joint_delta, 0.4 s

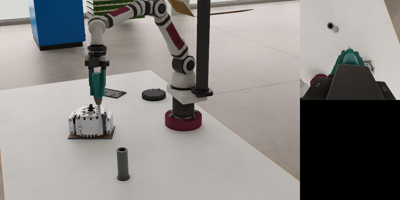R joints -19 25 78 -18 83 -61, 432 174 1039, 9 14 -99, 81 -58 -1, 31. Camera 748 1583 1561, -32 -87 -36, -93 36 -2

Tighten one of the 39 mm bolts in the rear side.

R602424608503451586470
